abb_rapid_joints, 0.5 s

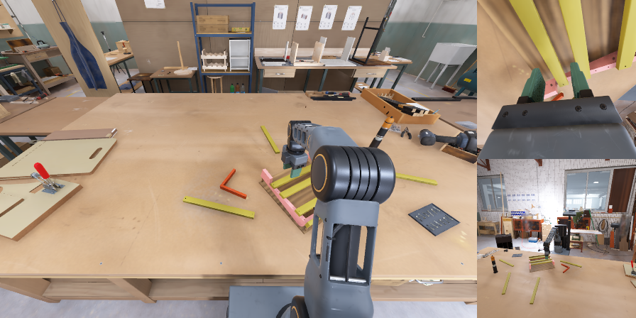R joints 5 27 87 -2 67 -113, 549 -49 880, -3 -4 -100, -95 -32 4, 46. Torso joints 345. Base. Camera 25 167 1383, 76 1 -65, 1 -100 0
MoveAbsJ [4.9,26.9,87.2,-2.4,67.2,-112.8], vmax, fine, tool0;
g_MoveTo 46.0;
Set_torso [345.1];
Set_base [0.0,0.0,0.0];

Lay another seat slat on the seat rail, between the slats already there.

MoveAbsJ [-6.3,15.7,99.1,-6.1,69.4,-84.1], vmax, fine, tool0;
Set_base [0.3,0.0,0.0];
